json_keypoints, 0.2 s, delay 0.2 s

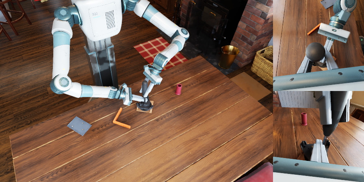R 555 75 92, 39 82 -42, 90 -43 0, 0. L 568 51 196, 5 -49 -87, -100 -9 0, 37. Base. Camera 1318 -409 1220, -58 31 -75, 49 87 -2
{"right": {"points": [508.7, -23.8, 142.2, 545.9, 79.1, 92.0, 564.0, 70.6, 91.9]}, "left": {"points": [563.0, 109.9, 300.4, 540.2, 48.3, 196.0, 596.8, 53.4, 196.2]}, "base": [0.0, 0.0, 0.000]}

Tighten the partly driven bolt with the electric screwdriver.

{"right": {"points": [508.1, -24.2, 139.3, 544.9, 78.4, 88.0, 563.0, 69.9, 87.9]}, "left": {"points": [563.1, 110.0, 296.4, 558.6, 50.1, 192.0, 578.5, 51.8, 192.1]}, "base": [0.0, -0.1, 0.000]}
